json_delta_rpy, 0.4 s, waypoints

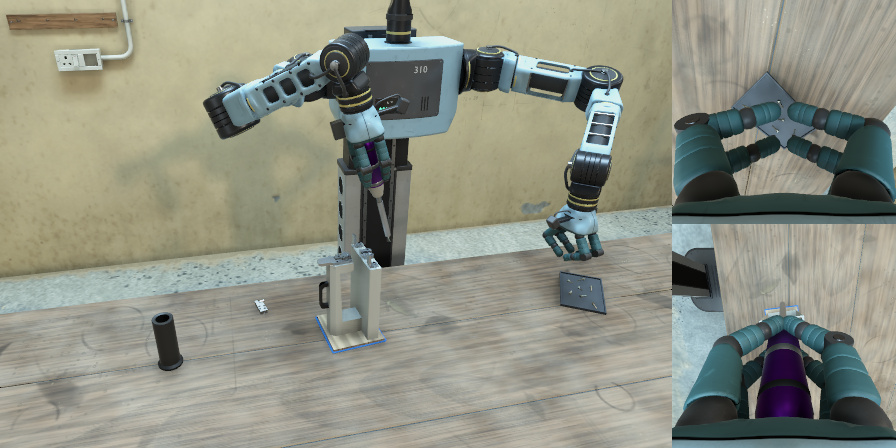R 478 -179 350, 2 26 -97, 100 -1 2, 0, tips 19 -6 129, 19 6 131, -19 12 130, -19 -13 131. L 474 286 103, 0 -1 -100, -97 -25 0, 4, tips 19 10 108, 19 -10 109, -19 -11 109, -19 11 109. Base. Camera 1327 -441 709, -87 19 -46, 22 98 0

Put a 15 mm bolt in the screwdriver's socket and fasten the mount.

{"right": {"position": {"x": -11.9, "y": -0.9, "z": 3.7}, "rotation": {"roll": -13.6, "pitch": 0.3, "yaw": 0.3}, "thumb": {"thumb_x": -0.6, "thumb_y": 7.5, "thumb_z": -3.6}, "index": {"index_x": 0.0, "index_y": -15.8, "index_z": -8.3}, "middle": {"middle_x": 0.0, "middle_y": -14.6, "middle_z": -5.9}, "ring": {"ring_x": 0.0, "ring_y": 16.3, "ring_z": -6.9}}, "left": {"position": {"x": -6.3, "y": 48.0, "z": -65.9}, "rotation": {"roll": -0.3, "pitch": -0.4, "yaw": 3.9}, "thumb": {"thumb_x": 0.0, "thumb_y": -0.4, "thumb_z": 0.0}, "index": {"index_x": 0.0, "index_y": 0.4, "index_z": -0.1}, "middle": {"middle_x": 0.0, "middle_y": 0.5, "middle_z": 0.3}, "ring": {"ring_x": 0.0, "ring_y": -0.5, "ring_z": 0.3}}, "base": {"forward": 0.0, "left": -0.3, "turn_left": 0.0}}
